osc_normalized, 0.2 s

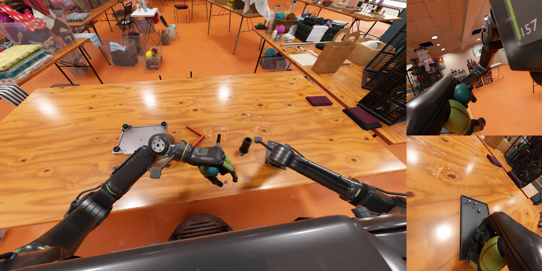R 363 -393 -3, 0 0 -100, 54 -84 0, 0, tips 18 39 104, 19 54 104, 7 44 71, -10 40 63, -21 40 57. L 229 -100 207, -47 -52 -71, 6 79 -61, 20, tips 15 -22 125, 15 -71 125, 7 -44 74, -10 -37 71, -21 -33 68. Base. Head -8 52. Camera 95 -11 610, 61 -8 -79, -14 -99 0

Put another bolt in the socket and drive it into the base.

[-0.001, -0.002, 0.003, 0.000, 0.000, 0.000, 1.00, 0.000, 0.000, 0.000, 0.000, 0.000, 0.000, 0.000, 0.000, -0.018, 0.000, 0.000, -0.012, -0.002, 0.000, -0.008, -0.002, 0.000, 0.000, 0.000, 0.000, 0.000, 0.59, 0.000, 0.000, 0.000, 0.000, 0.000, 0.000, 0.000, 0.000, 0.000, 0.000, 0.000, 0.000, 0.000, 0.000, 0.000, 0.000, 0.000, 0.000, 0.000, 0.000]
